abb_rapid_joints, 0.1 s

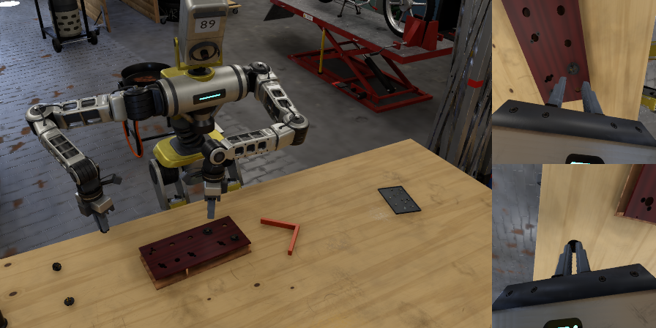R joints 103 113 -116 126 -97 80 -101, 233 -431 853, 0 10 -100, 91 42 4, 9. L joints 78 -4 -87 88 -103 87 -24, 358 -127 879, 1 -10 -99, -91 42 -6, 31. Torso joints 383. Base. Camera 1393 -589 1794, -73 41 -55, 49 87 0
T_ROB_R: MoveAbsJ [102.6,113.3,-115.6,125.6,-96.7,80.5,-101.3], vmax, fine, tool0;
T_ROB_R: g_MoveTo 9.3;
T_ROB_L: MoveAbsJ [77.9,-3.7,-87.1,87.7,-103.0,87.1,-24.2], vmax, fine, tool0;
T_ROB_L: g_MoveTo 30.5;
Set_torso [383.3];
Set_base [0.0,0.0,0.0];

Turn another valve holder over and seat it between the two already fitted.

T_ROB_R: MoveAbsJ [102.5,110.5,-111.9,127.3,-86.1,80.6,-97.5], vmax, fine, tool0;
T_ROB_R: g_MoveTo 6.6;
T_ROB_L: MoveAbsJ [75.8,5.7,-82.1,98.1,-103.5,83.6,-16.3], vmax, fine, tool0;
T_ROB_L: g_MoveTo 33.9;
Set_torso [375.8];
Set_base [-0.1,0.1,0.0];
